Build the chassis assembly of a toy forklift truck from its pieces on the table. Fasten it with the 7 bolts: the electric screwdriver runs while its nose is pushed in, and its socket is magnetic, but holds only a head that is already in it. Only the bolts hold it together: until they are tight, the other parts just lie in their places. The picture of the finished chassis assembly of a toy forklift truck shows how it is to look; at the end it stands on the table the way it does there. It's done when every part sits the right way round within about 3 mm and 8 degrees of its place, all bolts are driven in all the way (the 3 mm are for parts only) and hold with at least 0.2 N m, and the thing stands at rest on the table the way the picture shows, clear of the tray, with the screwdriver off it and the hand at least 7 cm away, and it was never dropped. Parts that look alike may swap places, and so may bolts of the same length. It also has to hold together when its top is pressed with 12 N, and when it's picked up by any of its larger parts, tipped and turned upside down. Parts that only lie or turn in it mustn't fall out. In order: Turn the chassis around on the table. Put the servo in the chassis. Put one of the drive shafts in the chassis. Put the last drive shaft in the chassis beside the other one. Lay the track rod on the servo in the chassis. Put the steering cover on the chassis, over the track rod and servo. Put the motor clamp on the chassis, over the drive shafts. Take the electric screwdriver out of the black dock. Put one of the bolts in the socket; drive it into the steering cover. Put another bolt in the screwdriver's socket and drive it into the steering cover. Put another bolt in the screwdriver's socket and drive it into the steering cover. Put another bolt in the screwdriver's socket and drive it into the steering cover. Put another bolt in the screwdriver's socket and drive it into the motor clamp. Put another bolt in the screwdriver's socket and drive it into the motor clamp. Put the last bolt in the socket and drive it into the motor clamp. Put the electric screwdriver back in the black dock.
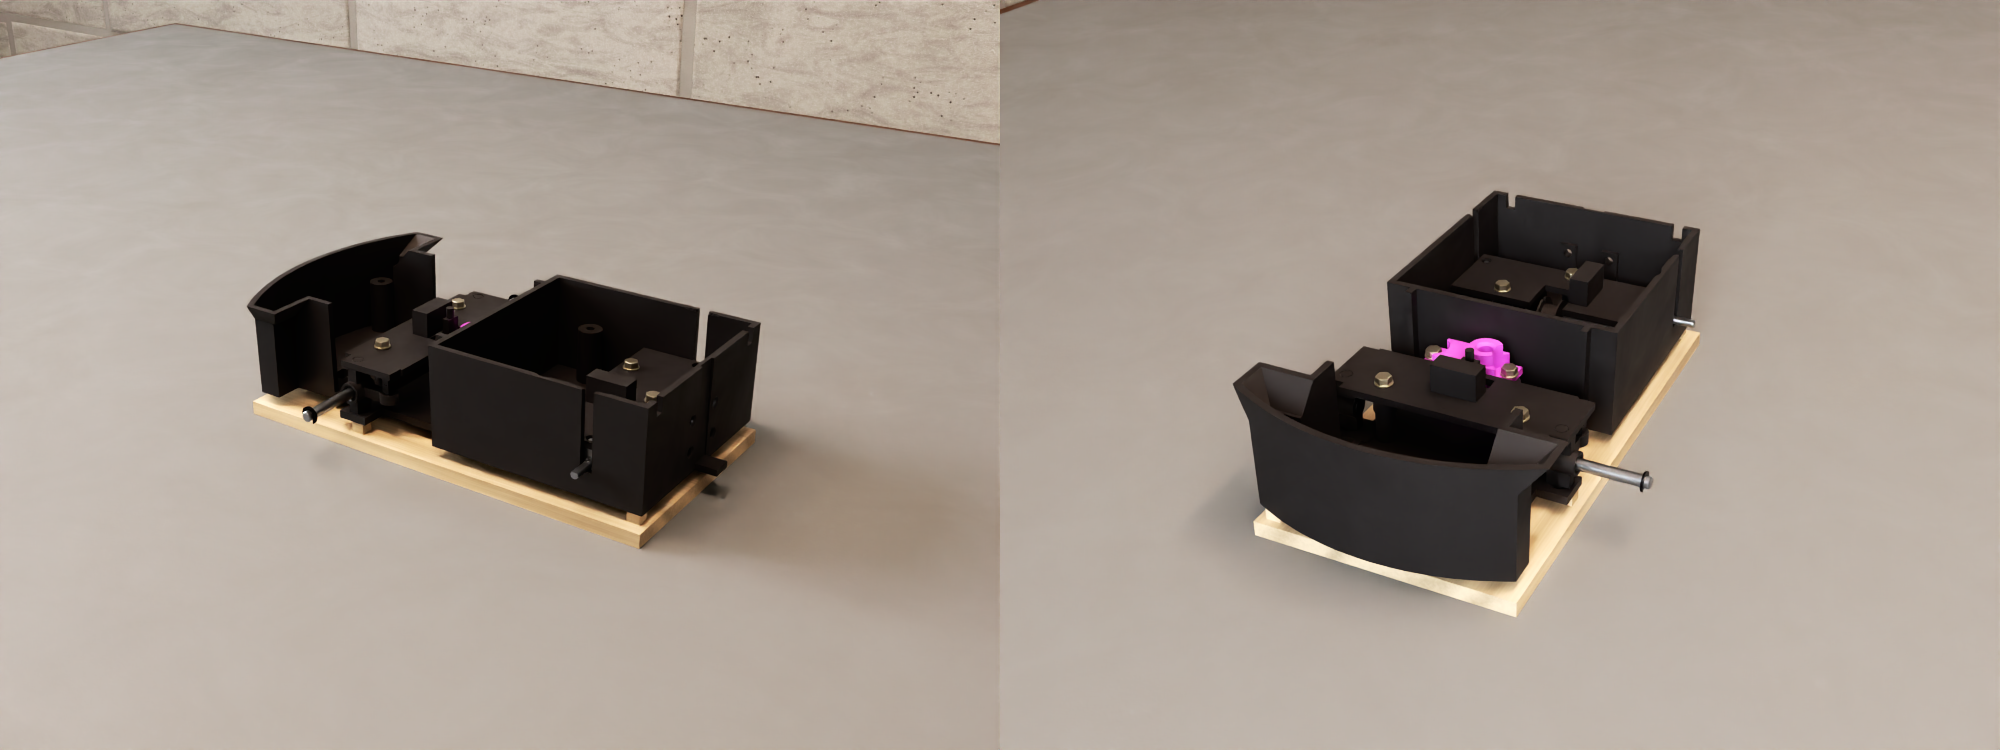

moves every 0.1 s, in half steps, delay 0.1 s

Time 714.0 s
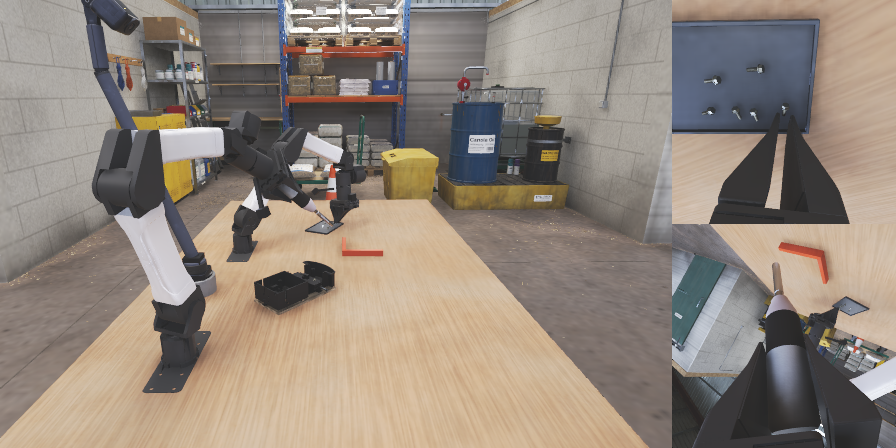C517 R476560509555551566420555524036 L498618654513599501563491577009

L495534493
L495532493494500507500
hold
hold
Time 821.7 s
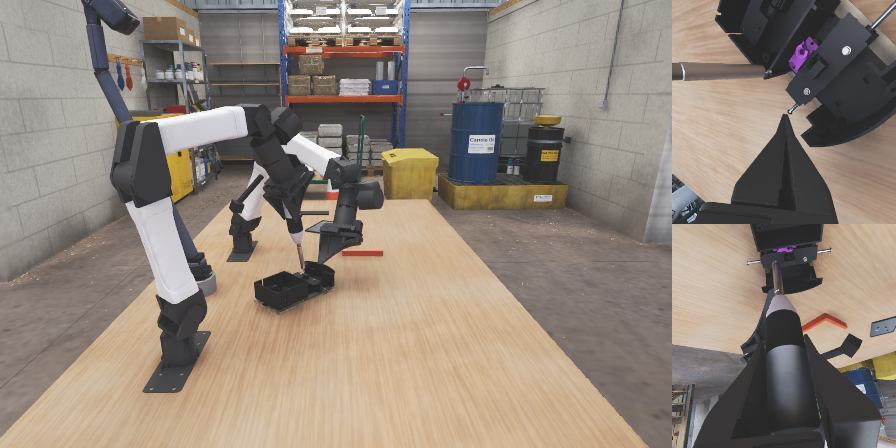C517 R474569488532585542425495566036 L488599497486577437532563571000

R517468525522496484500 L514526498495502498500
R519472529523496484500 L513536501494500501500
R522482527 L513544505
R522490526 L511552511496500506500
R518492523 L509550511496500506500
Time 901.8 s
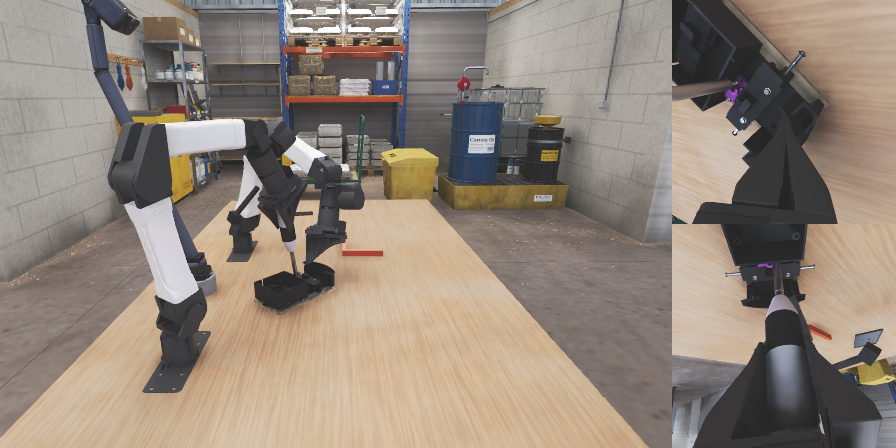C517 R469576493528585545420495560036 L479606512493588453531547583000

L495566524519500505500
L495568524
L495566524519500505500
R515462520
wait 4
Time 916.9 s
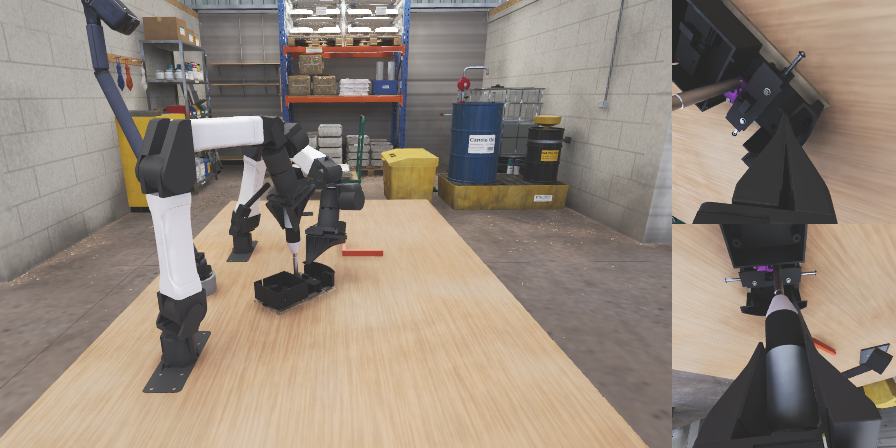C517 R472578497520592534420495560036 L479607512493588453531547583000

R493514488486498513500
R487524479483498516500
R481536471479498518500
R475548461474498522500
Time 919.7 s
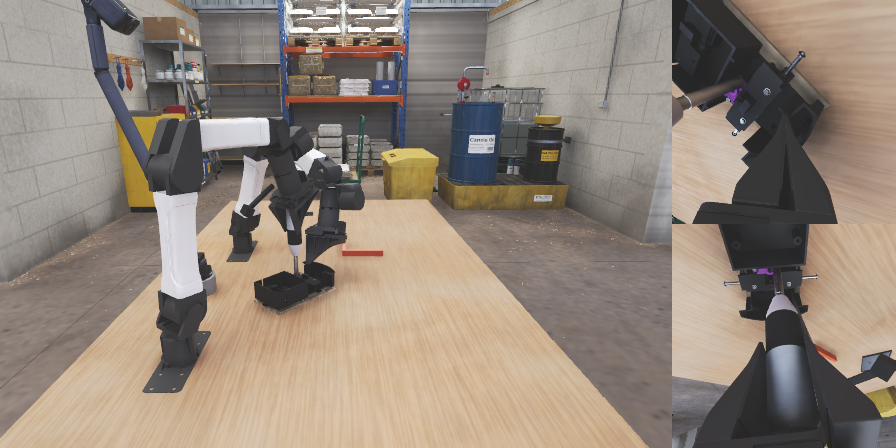C517 R473580497519593532420495560036 L479607512493588453531547583000

R469548452
R470550454
hold
R468550455
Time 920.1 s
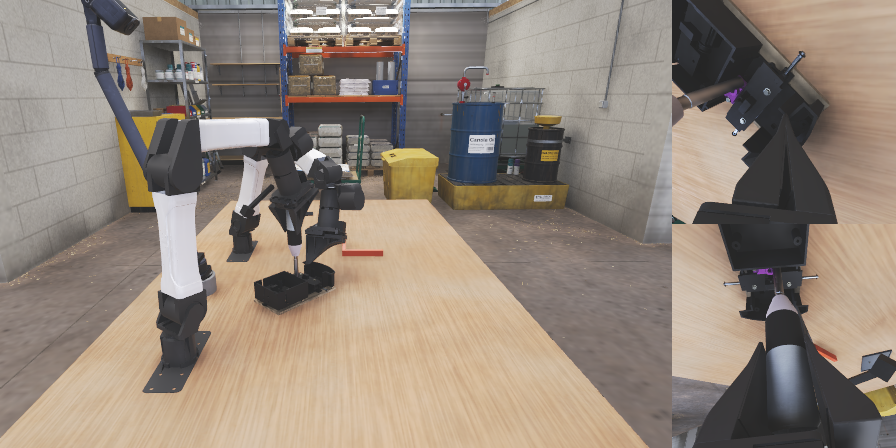C517 R473580497519593533420495560036 L479607512493588453531547583000

hold
hold
hold
hold
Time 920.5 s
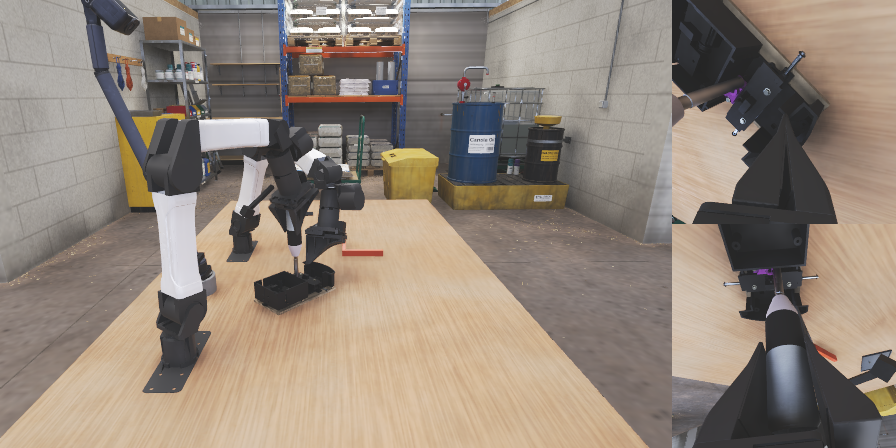C517 R473580497519593533420495560036 L479607512493588453531547583000

hold
hold
hold
hold
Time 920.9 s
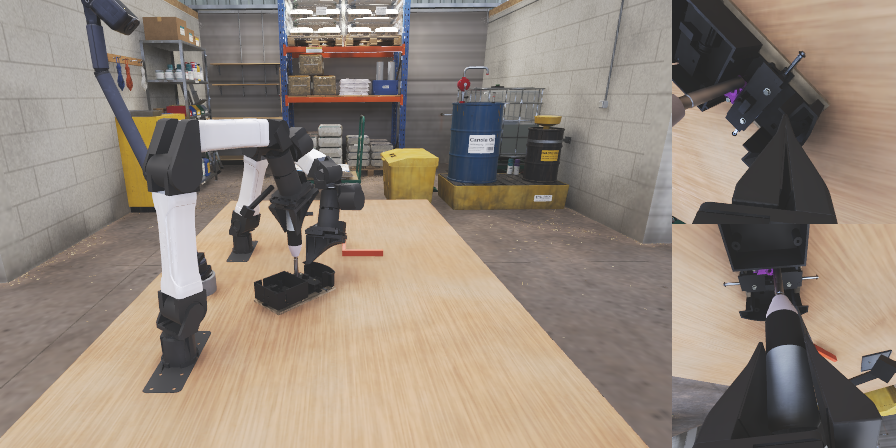C517 R473580497519593533420495559036 L479607512493588453531547583000

hold
hold
hold
hold
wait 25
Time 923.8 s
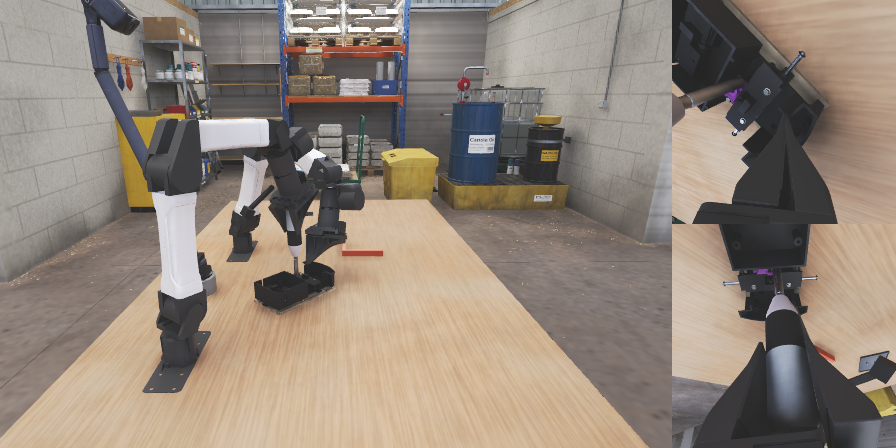C517 R473580497519592533419495558036 L479607512493588453531547583000

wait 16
R477530466482502514500
R489500485493500505500
R496484495498500501500
R500478500501500497500
R500474500
R500470496500500500500
R501460497
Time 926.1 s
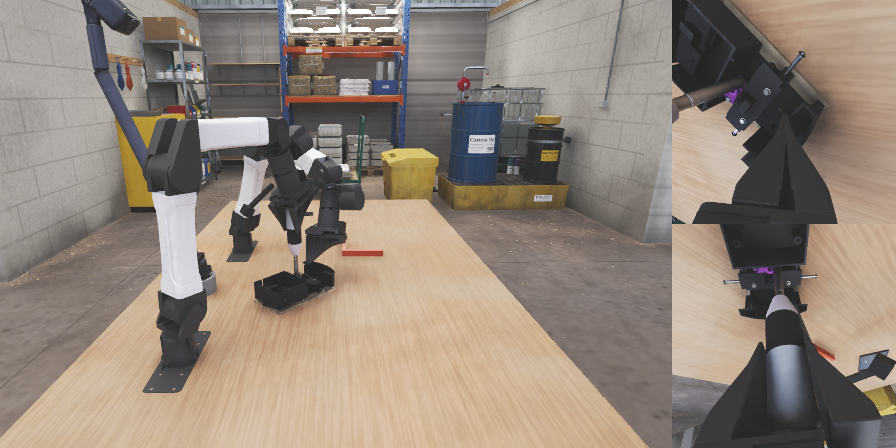C517 R472579497519592534419495558036 L479607512493588453531547583000

R504446498501500497500
R503438501503500497500
R507444506505500496500
R509460507505500496500
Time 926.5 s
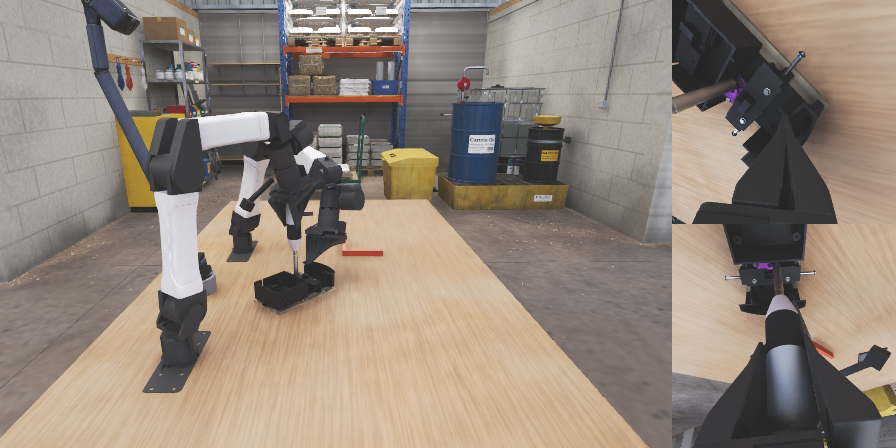C517 R473575497519592534419495558036 L479607512493588453531547583000

hold
hold
hold
hold
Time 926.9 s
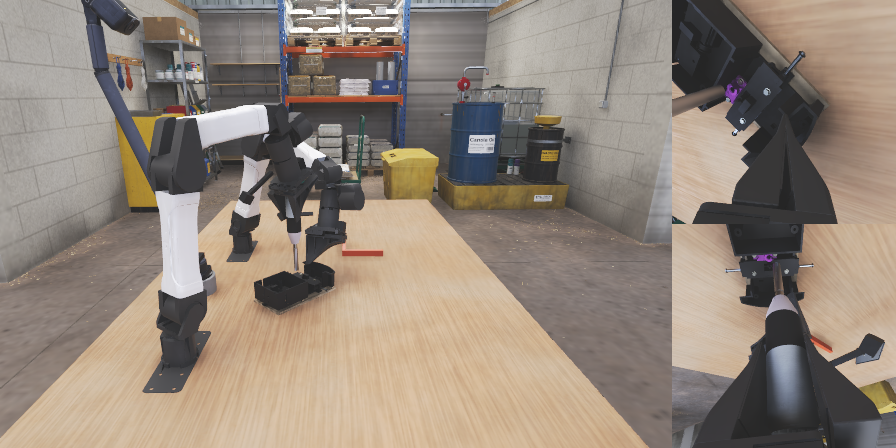C517 R473572497519592534419495558036 L479607512493588453531547583000

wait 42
L495548519517500504500
L496524517513500501500
L494500511508500499500
L492480506501502497500
L491468508
L490462517505506496500
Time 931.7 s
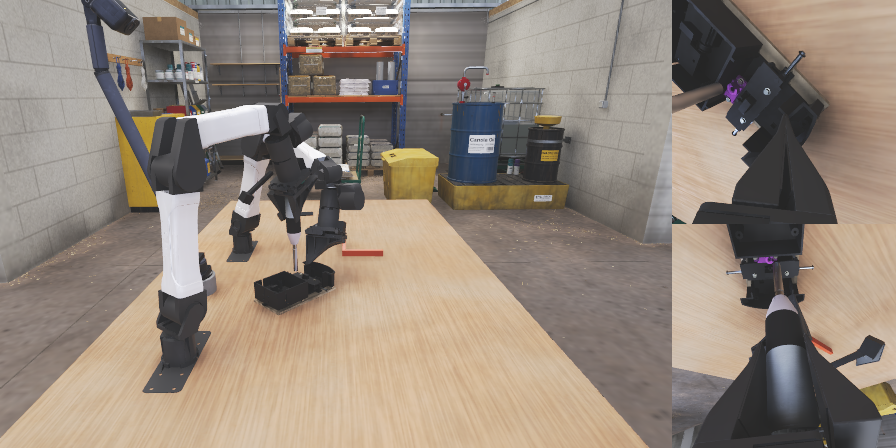C517 R473572497518592534419495559036 L479606512494588453531547583000

R514476512507498491500 L489456526506508493500
R519464518512496482500 L489450535508508492500
R525452524516492476500 L492446538506508489500
R533440527519490468500 L494444542503508488500
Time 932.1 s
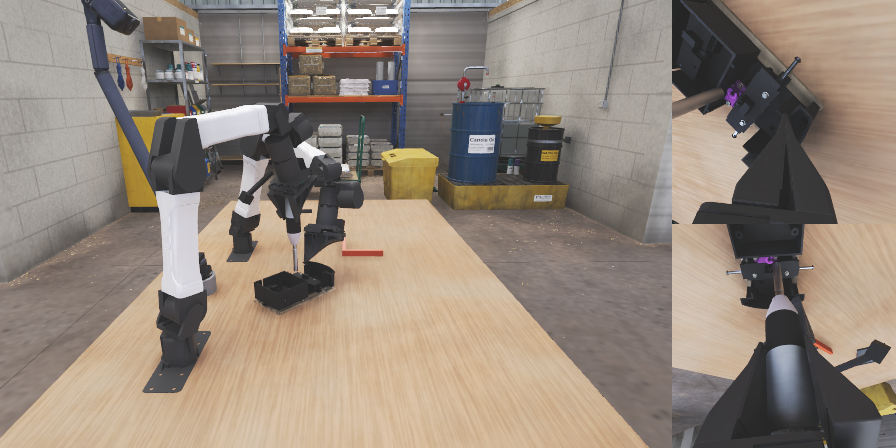C517 R472572497518592534419495558036 L478604514492589454532546583000

R537432532522486460500 L487446562505510487500
R538428538525482450500 L476446593508512488500
R538422543528476443500 L469444617512516486500
R537416545530474437500 L464444635513518486500
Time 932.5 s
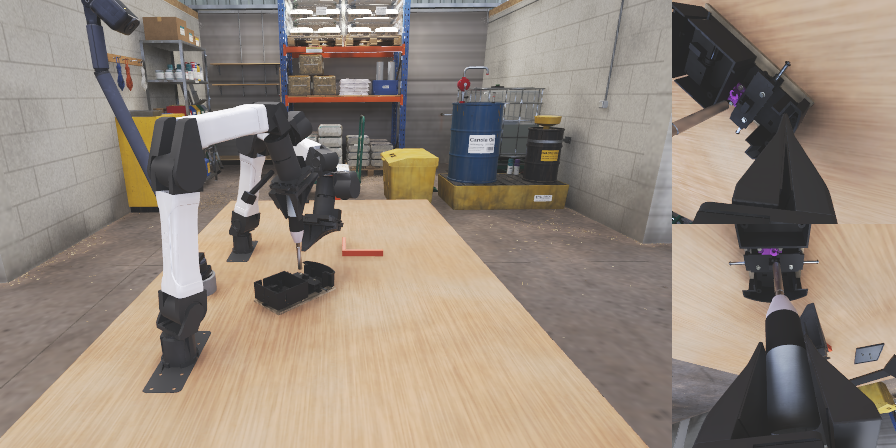C517 R474570498522591535416499555036 L476598520494589455536544582000

R536416543531474435500 L461450643517524484500
R537418541528474434500 L461458643518528481500
R538418545528476432500 L463466644522534480500
R539412546529476431500 L464472646523538477514
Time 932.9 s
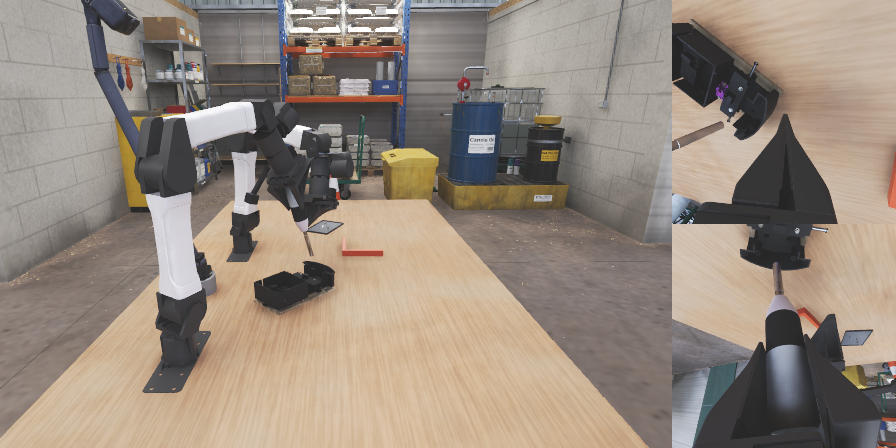C517 R476565502535582546411514543036 L475588539501591458546536581000

R537406547531478430500 L469474648524542475506
R534400544535480429500 L474472648527544471510
R531396541536482426500 L478476648531548471500
R527394538536484426500 L480484648535552474500
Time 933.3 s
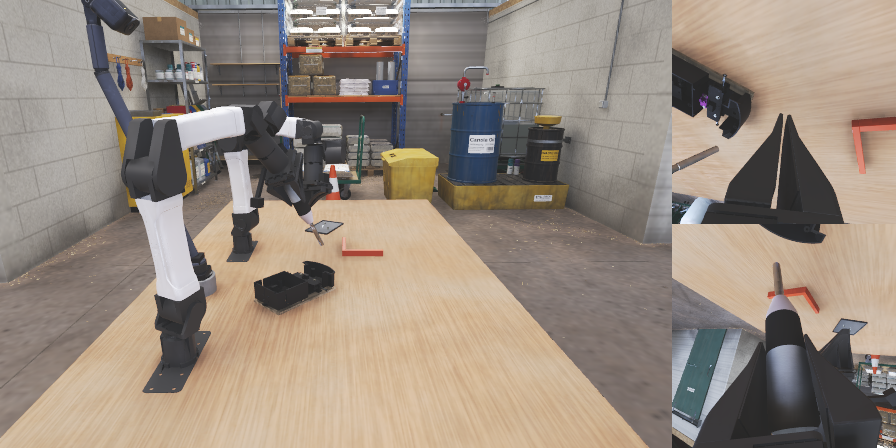C517 R477562506545571554411531533036 L473583559510593466560522577010

R523398534536486431500 L488498646536554478500
R516406528535488435500 L500510648538556482500
R513414521532490443500 L517526647539554485500
R510422513529494451500 L535538648538554488500
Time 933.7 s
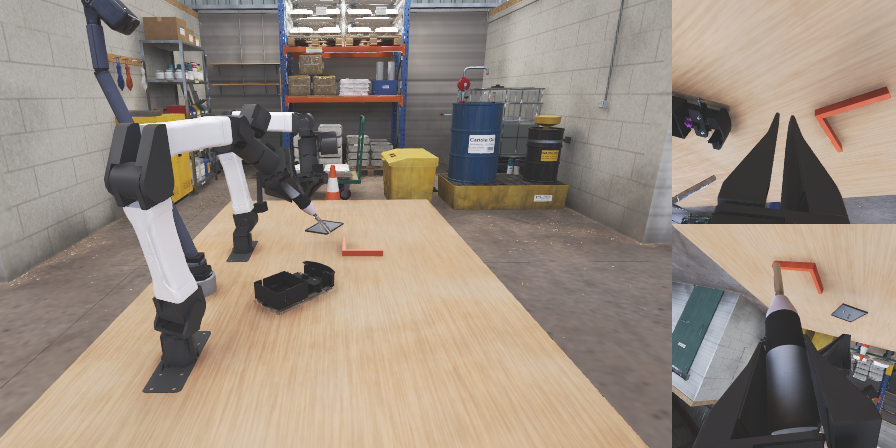C517 R476560508552559562415546527036 L474582576516596475573505568010

R512422512529496460500 L545546648537552491500
L552556648534548494500
L553564645532546497500
R516420513 L547570641530544498500
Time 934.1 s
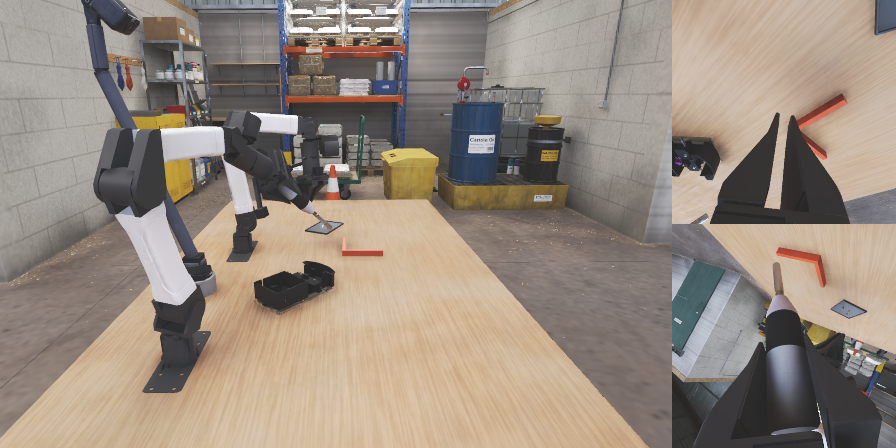C517 R475561508555553565420555524036 L478587599516598487585492552010

L542570634527540502500
L535572629525536502500
L541570626523532503500
L549564627522528500500
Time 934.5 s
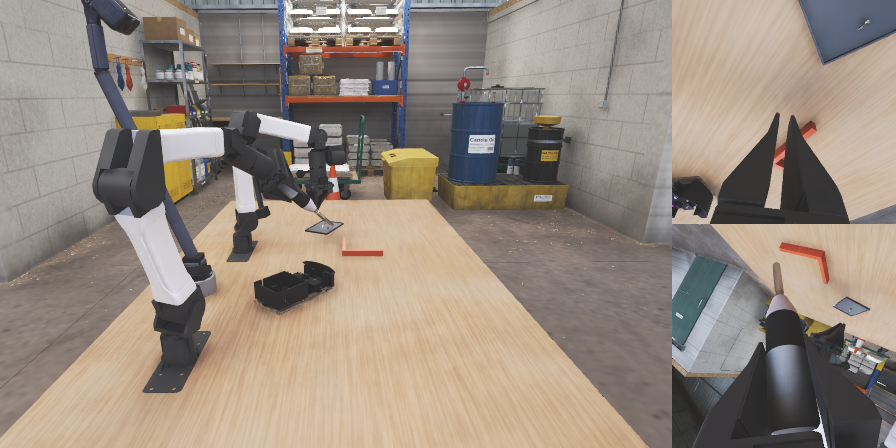C517 R476560509555551566420556524036 L483597617514599494592489538010

L553564621520524500500
L554566616518520501500
L551554604515514500500
L540542589513510499500
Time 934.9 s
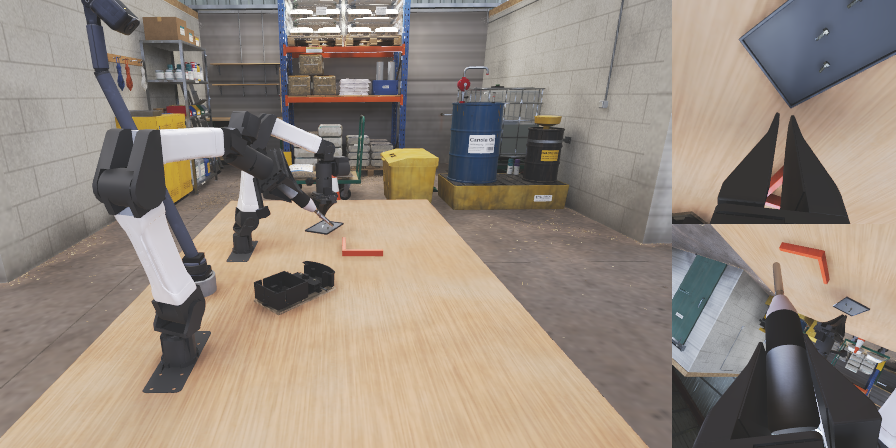C517 R476560509555551566420556524036 L487608631510599497595491530010

L529528568511508500500
hold
hold
L513500525
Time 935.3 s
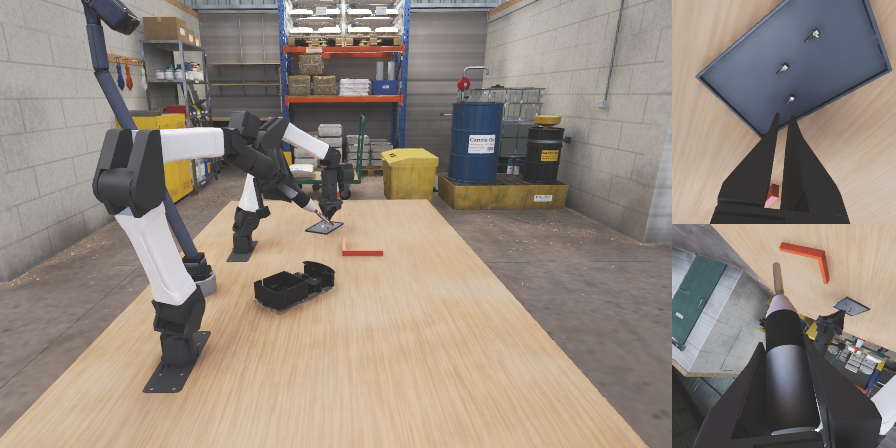C517 R476560509555551566420556524036 L490613638509600499596491527010

L511500521506502499500
hold
L509500522
hold
hold
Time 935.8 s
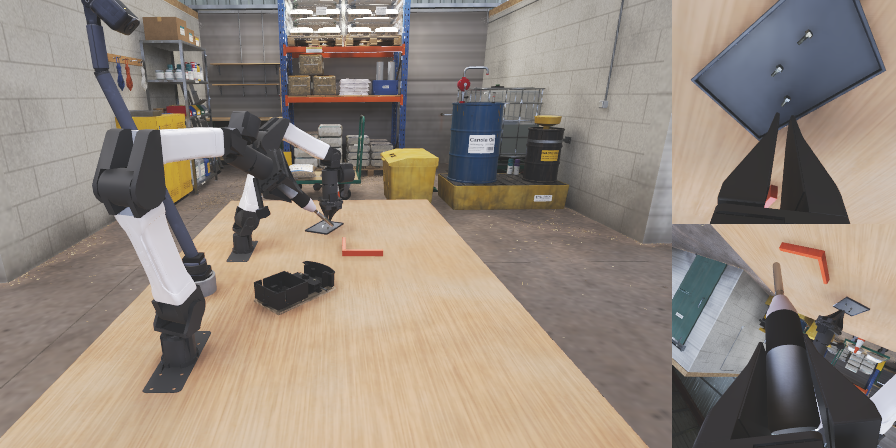C517 R476560509555551566420556524036 L490612638510600499596491526010

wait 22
L508504518506504499500
L508512509508512499500
L510524502508522499500
L503542497506524504500
L495554493503520507500
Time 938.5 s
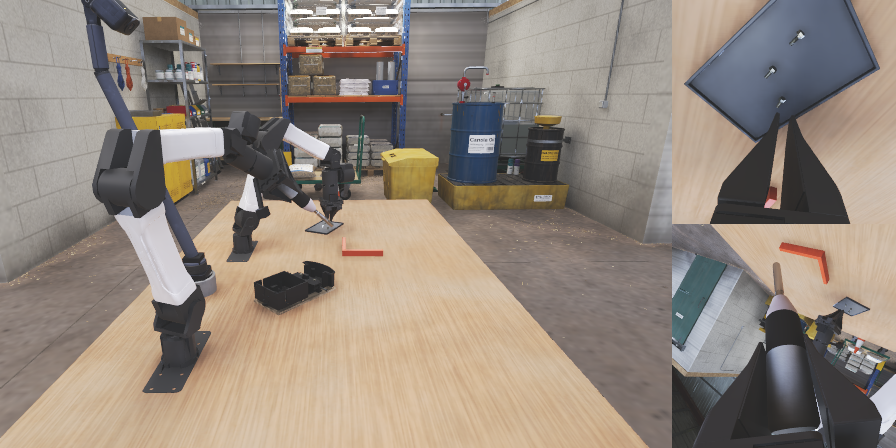C517 R476560509555551566420556524036 L491613638511599500597489522010

L496546495503516507500
L499538498
L500532500502508506500
hold
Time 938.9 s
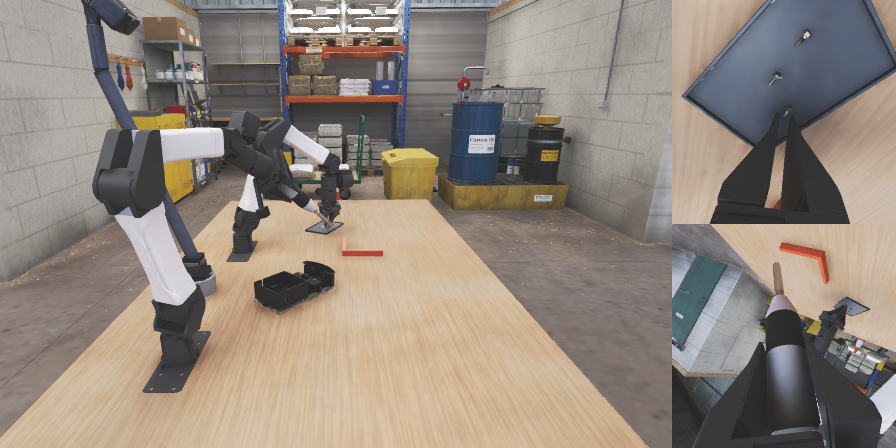C517 R476560509555551566420556524036 L490618637509600499598491517010

hold
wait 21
L500518500
L499518498498502505500
L499518498496500506500
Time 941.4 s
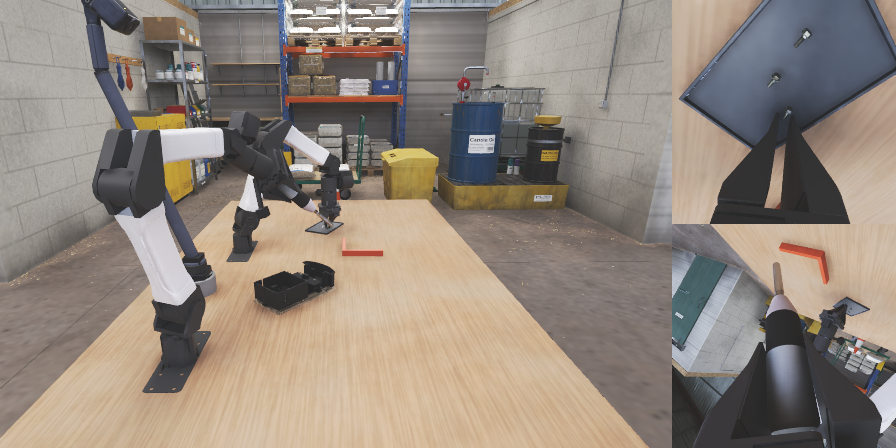C517 R476560509555551566420556524036 L490619637509600499598491516010

L497520497
L497520497
L499518498496500506500
L498518496
hold
hold
L499518498
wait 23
L499512498497500503497
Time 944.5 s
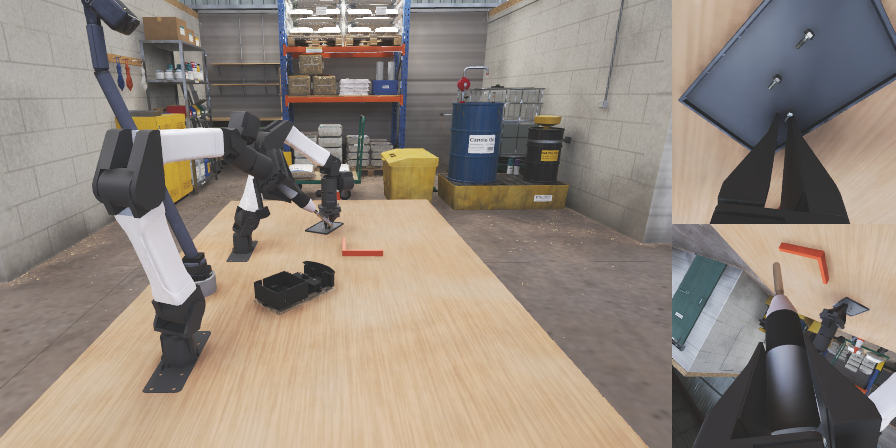C517 R476560509555551566420556524036 L490620637508600498598493517010

L501502497500500500500
L499496498500500500497
L499496498
L498496496500500500500
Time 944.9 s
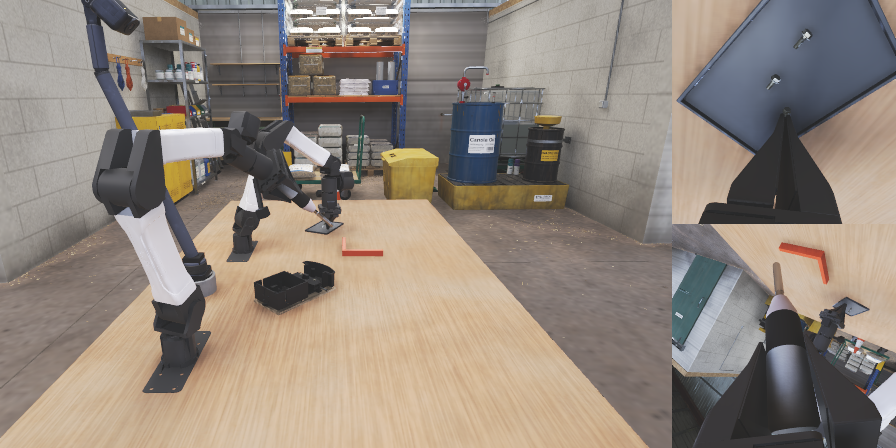C517 R476560509555551566420556524036 L490619637508600498598492516001

hold
hold
L498498496500500500505
hold
hold
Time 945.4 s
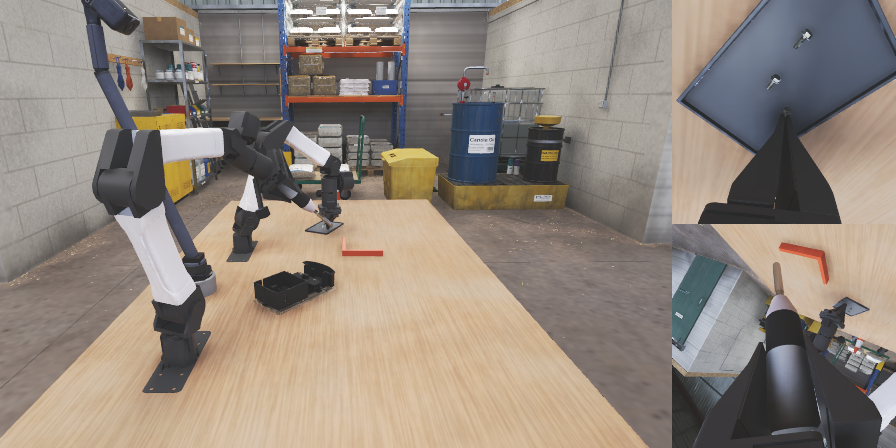C517 R476560509555551566420556524036 L490619637508600498598492516002

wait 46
L498492494498498501500
L496476486495490498500
L495458474490480496500
L502442458482464493500
L515428439476448490500
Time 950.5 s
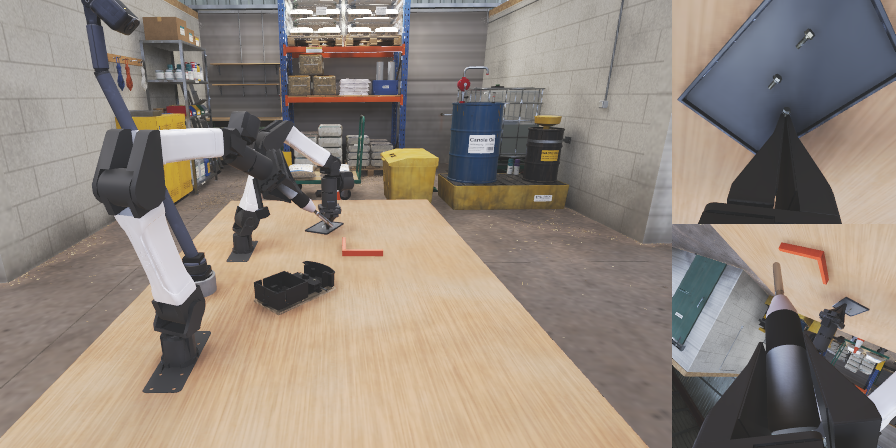C517 R476561509555551566420556524036 L490619636507600497598493519002

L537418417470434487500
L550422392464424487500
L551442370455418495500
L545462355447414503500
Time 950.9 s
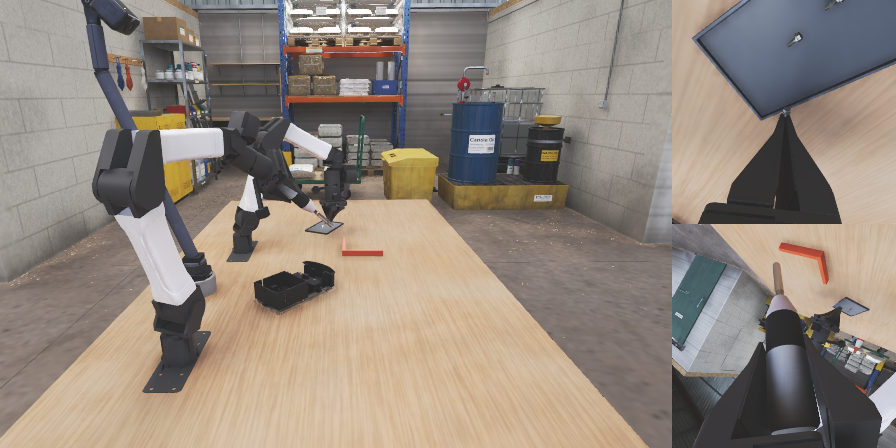C517 R476561509555551566420556524036 L493612629512599490591493541002

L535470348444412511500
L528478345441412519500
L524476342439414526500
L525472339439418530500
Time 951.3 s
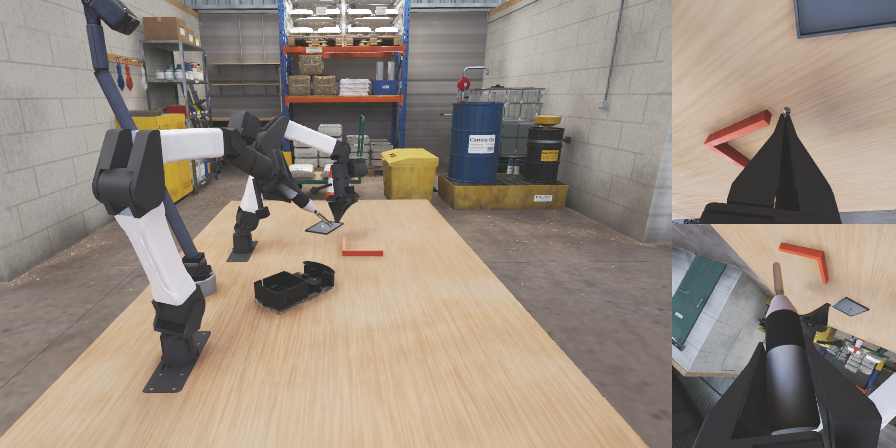C517 R476561509555551566420556524036 L500606610519595476572503570002

L525466339441420534505
L523460338442424538500
L518458338443426544500
L517456341442428548500
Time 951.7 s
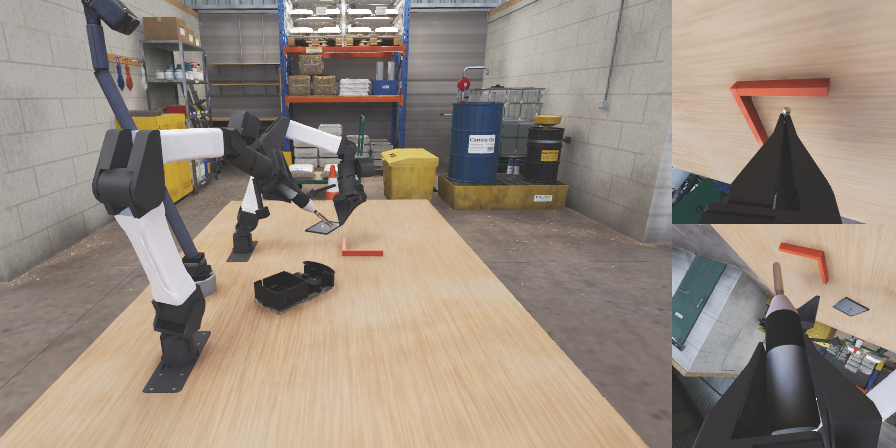C517 R476561509555551566420556524036 L505602587520589459540531586002

L516454343444430552500
L516452348445432554500
L515448350444436557500
L517446351445438560500
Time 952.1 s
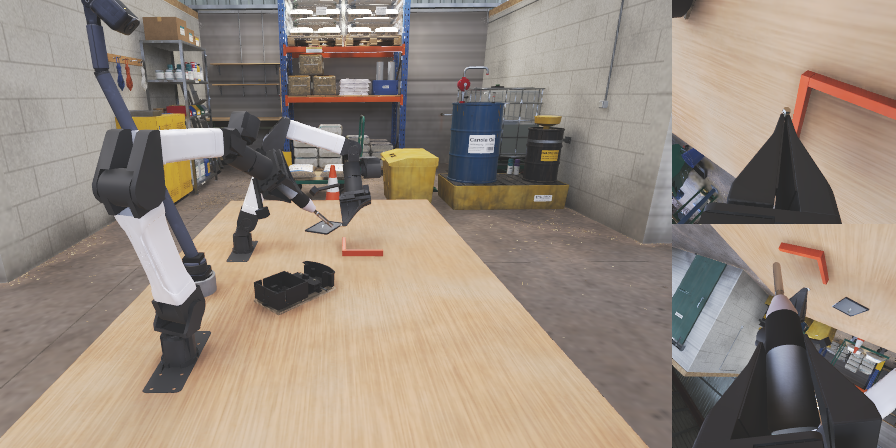C517 R476561509555551566420556524036 L506596566517582445508555583002

L518446353447440564500
L519450355449444569500
L510460361452446577500
L500472367456452580500
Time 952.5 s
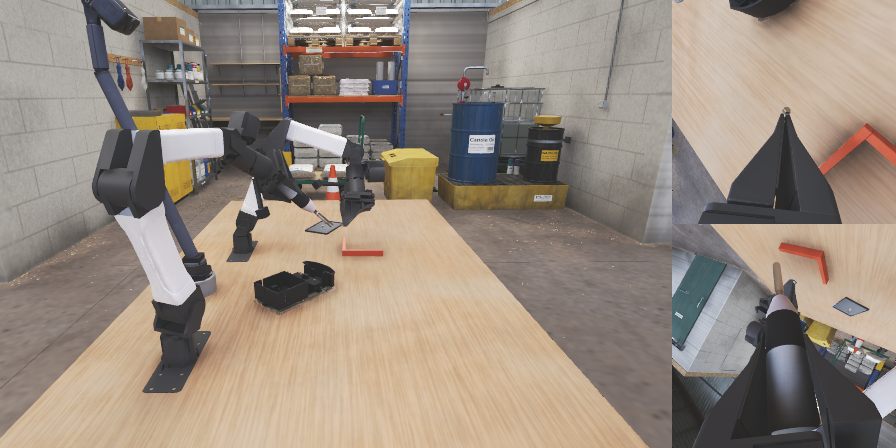C517 R476561509555551566420556524036 L506591549511574433476567570002

L493482381463460577500
L481484395470470567500
L469470416477480549500
L465454437482488529500
